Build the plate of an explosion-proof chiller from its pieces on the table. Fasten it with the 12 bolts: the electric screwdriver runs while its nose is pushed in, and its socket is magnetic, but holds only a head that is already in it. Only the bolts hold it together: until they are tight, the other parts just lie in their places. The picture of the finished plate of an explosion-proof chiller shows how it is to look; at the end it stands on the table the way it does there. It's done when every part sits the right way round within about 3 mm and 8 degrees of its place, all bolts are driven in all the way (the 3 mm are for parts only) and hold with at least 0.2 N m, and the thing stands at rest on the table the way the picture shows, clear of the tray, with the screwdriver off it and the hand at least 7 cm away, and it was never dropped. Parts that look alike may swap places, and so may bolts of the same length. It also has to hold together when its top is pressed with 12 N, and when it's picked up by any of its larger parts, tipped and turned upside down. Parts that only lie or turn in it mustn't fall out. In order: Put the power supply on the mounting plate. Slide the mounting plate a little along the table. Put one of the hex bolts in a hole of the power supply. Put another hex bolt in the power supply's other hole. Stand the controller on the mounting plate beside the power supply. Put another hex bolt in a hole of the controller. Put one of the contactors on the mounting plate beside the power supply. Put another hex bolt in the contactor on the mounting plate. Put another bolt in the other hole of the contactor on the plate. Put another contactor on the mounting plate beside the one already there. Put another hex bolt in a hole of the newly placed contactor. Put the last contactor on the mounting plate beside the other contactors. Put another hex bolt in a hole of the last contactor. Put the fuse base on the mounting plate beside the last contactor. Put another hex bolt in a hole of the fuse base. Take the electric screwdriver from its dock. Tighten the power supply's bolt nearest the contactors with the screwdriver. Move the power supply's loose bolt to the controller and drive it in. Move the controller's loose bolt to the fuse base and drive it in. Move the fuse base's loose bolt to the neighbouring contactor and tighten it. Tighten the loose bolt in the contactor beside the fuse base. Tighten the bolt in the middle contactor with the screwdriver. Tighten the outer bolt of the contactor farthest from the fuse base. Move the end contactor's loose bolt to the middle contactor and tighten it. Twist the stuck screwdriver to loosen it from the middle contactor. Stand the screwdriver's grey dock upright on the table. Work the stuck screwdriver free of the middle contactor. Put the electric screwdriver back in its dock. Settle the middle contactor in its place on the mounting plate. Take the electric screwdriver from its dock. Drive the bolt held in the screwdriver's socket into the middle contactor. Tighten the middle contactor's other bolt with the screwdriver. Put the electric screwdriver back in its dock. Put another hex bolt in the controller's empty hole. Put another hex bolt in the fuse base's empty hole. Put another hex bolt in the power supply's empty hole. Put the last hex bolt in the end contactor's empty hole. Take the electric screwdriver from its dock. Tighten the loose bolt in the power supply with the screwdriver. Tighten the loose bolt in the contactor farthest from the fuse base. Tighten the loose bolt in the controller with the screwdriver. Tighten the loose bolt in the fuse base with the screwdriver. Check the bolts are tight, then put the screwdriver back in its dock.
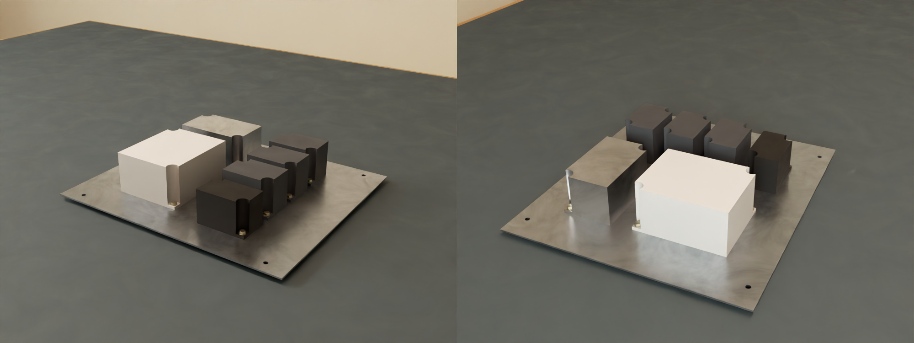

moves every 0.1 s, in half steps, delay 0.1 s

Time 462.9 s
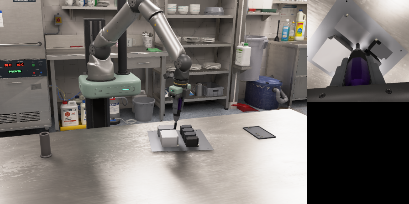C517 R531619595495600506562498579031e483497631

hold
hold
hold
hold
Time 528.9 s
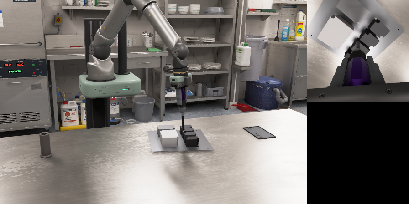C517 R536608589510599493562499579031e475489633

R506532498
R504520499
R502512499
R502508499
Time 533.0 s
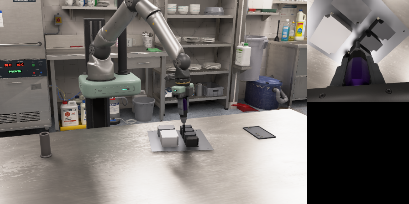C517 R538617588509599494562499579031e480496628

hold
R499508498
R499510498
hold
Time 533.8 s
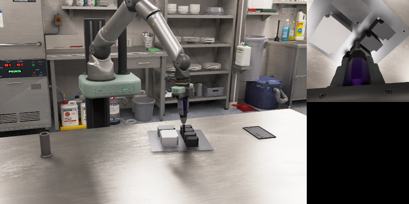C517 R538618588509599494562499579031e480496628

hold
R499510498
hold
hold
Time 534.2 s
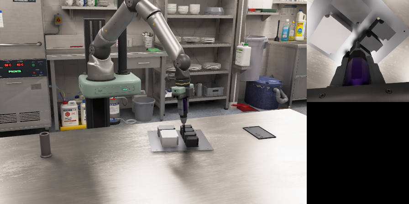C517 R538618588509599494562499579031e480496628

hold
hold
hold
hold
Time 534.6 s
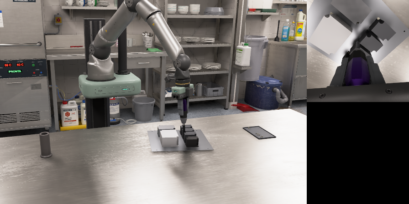C517 R538618588509599494562499579031e480496628

hold
hold
hold
hold
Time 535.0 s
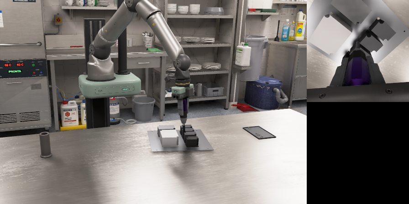C517 R538618588509599494562499579031e480496628

hold
hold
hold
hold
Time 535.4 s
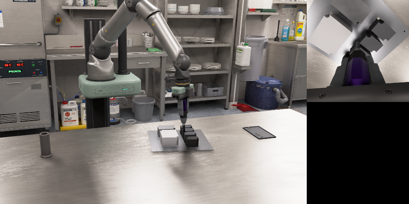C517 R538618588509599494562499579031e480496628

hold
hold
hold
hold
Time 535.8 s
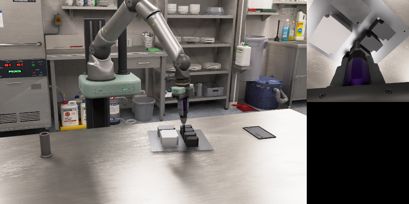C517 R538618588509599494562499579031e480496628

hold
hold
hold
hold
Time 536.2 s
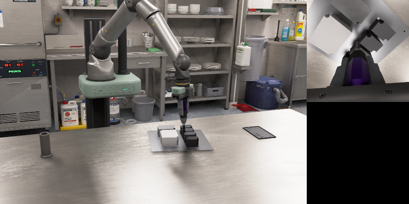C517 R538618588509599494562499579031e480496628

hold
hold
hold
hold
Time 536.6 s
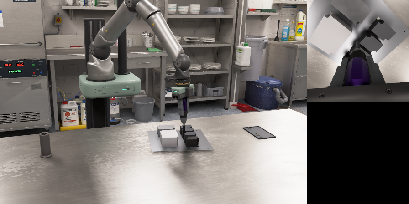C517 R538618588509599494562499579031e480496628

hold
hold
hold
hold
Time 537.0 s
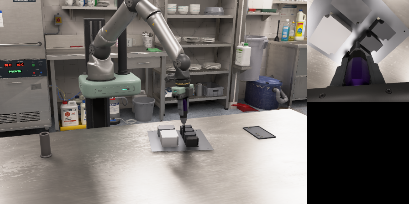C517 R538618588509599494562499579031e480496628

hold
hold
hold
hold
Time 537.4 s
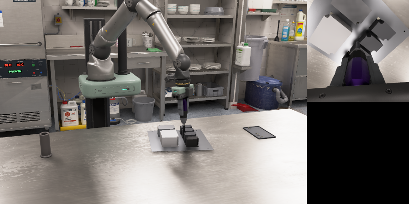C517 R538618588509599494562499579031e480496628

hold
hold
hold
hold
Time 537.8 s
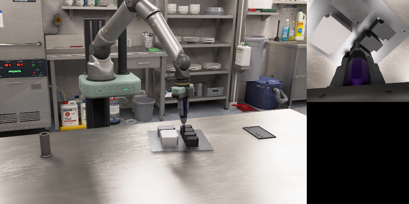C517 R538618588509599494562499579031e480496628

hold
hold
hold
hold
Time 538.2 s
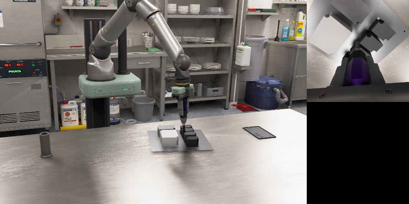C517 R538618588509599494562499579031e480496628

hold
hold
hold
hold
hold
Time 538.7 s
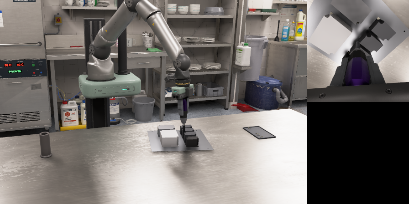C517 R538618588509599494562499579031e480496628

hold
hold
hold
hold
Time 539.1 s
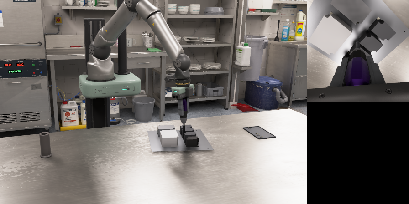C517 R538618588509599494562499579031e480496628

hold
hold
R500504500
R500500500
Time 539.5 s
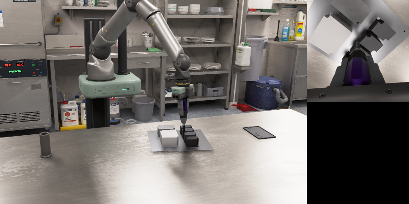C517 R538618588509599494562499579031e480496628

R496484501
R494466502
R494448502
R498440501501500502500
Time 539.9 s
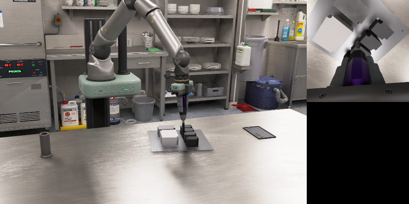C517 R537613588509599494562499578031e479494629

R512448492504500505500
R531462481505500506500
R552480469508500509500
R567490459509500511500
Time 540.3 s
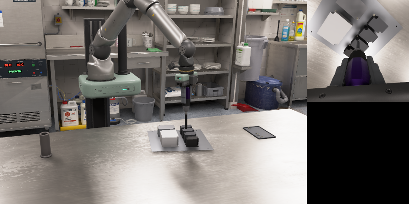C517 R544602584504600498562499578031e480495629

R573496454510498512500
R569498458509498511500
R552498469505500506500
R531498481503500503500
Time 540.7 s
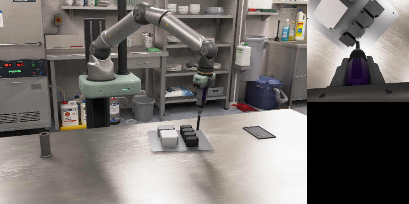C517 R557602576496600505562499579031e489510623

R514498491501500502500
hold
R500498500
hold
hold
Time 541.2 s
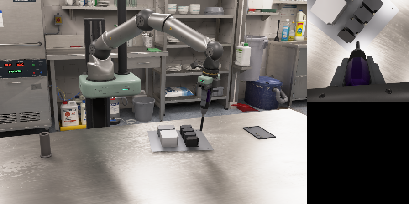C517 R559602574494600506562499579031e493517621

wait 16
R494500505
R488504510
R482514513
R482528513
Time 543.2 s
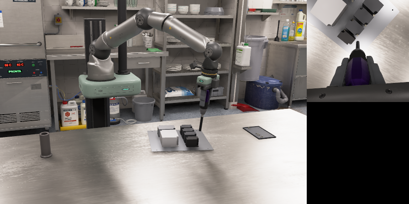C517 R558603575494600506562499579031e492515622

R488540510
R492544506
R493538504
R496526501
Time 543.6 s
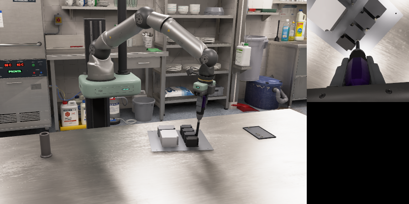C517 R555612578495600506562499579031e491515622

R498514501
R500508500500496500500
R502504499500490500500
R504502499502484499500
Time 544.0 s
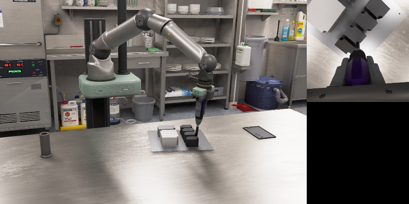C517 R555616578495600506561499579031e492516621

R504500499502476499500
R504502499503466497500
R504502499506448495500
R503500497508428494500
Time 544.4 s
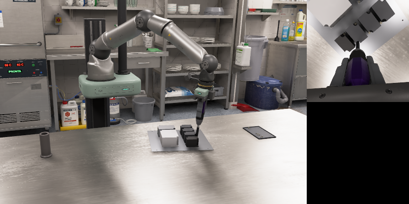C517 R555616578494600507540497592031e491519619

R502500499506414492500
R500500497505406490500
R500500497507406489500
R502500496506406492500
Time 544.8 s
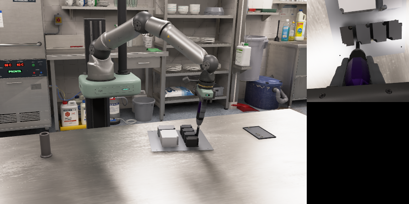C517 R554616579493599508482491598031e489520616

R502500499506408492500
R502500499505412490500
R498500501505418490500
R498500501504424492500
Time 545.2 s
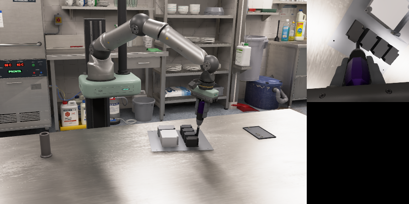C517 R553616579492599510423488562031e486522612

R497500503505430493500
R497502503503436495500
R497502503503450497500
R498500501503468497500
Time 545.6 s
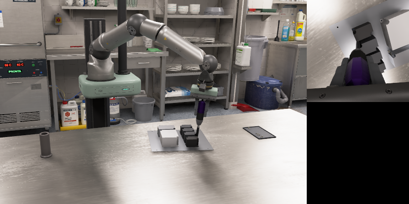C517 R551616578492599509401491507031e483522609

R498500501502484499500
hold
hold
hold
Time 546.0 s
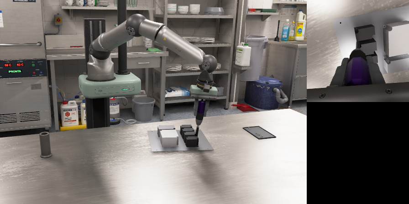C517 R551616578492599509400492496031e482522608

hold
hold
R500498500
hold
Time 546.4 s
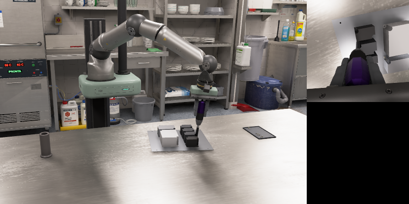C517 R551616578491599509400492497031e482522609

R497500500499500498500
R496500501497500497500
R494500502497500497500
R496502501
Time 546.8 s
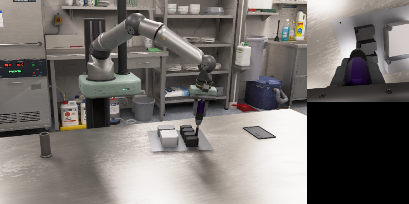C517 R550616579493599508400493497031e481521608

R498504501
R498506501498500501500
R498508501
hold
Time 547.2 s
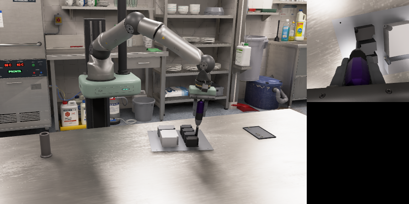C517 R550616579494600507400494497031e481520608

R499508498500502500500
R497508500498510501500
R497508500498520501500
R499508498497530503500
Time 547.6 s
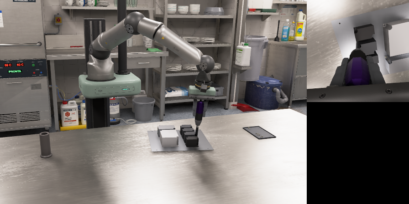C517 R550617579494600508400494502031e481520608

R500508500498536504500
R498508501498538504500
R497508500497540503500
R498508501497540503500
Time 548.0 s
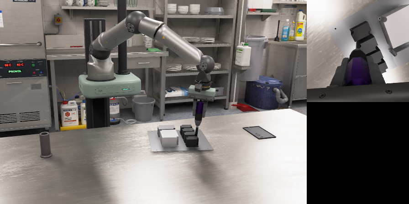C517 R550617580495600508406493533031e482519610

R500508500495540504500
R500508500497540505500
R499508498497540503500
R497510500497540503500
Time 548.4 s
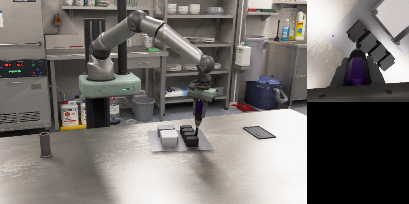C517 R551617580496600508420492560031e484518612

R497508500497540503500
R498508501498538504500
R500508500498540504500
R498508501495540504500
